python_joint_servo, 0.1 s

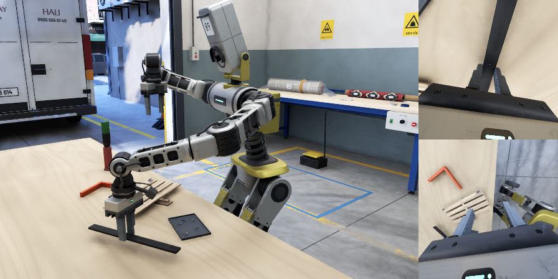R joints 109 49 -79 120 114 -105 135, 336 -173 1069, 0 0 -100, -86 -50 0, 64. L joints 77 42 -90 61 86 -78 -29, 552 337 803, 0 0 -100, 74 67 0, 26. Torso joints 369. Base. Camera 666 1271 1306, -36 -90 -24, -93 37 -1
right.servo_j([1.902, 0.863, -1.378, 2.093, 1.992, -1.837, 2.352])
right.gripper.move(0.064)
left.servo_j([1.352, 0.739, -1.569, 1.059, 1.498, -1.363, -0.511])
left.gripper.move(0.026)
torso.move(0.369)
base.move(0.000, 0.000, 0.000)

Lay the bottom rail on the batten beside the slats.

right.servo_j([1.903, 0.862, -1.377, 2.092, 1.994, -1.838, 2.352])
left.servo_j([1.423, 0.785, -1.567, 1.186, 1.509, -1.437, -0.354])
left.gripper.move(0.016)
